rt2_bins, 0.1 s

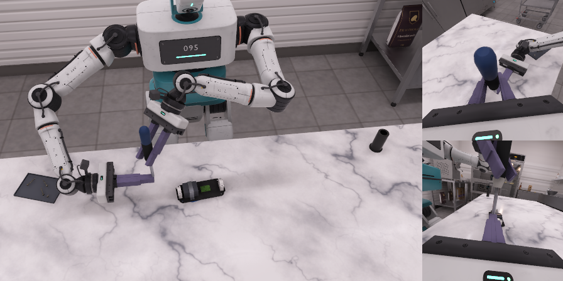R 454 -181 838, 1 100 -7, 100 -1 0, 0. L 463 -184 956, 46 -55 -70, -77 -64 0, 31. Base. Camera 1164 -101 1821, -65 11 -76, 16 99 0

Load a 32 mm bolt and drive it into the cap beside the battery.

0 128 128 128 127 128 128 175 128 128 128 128 128 128 255 128 128 128
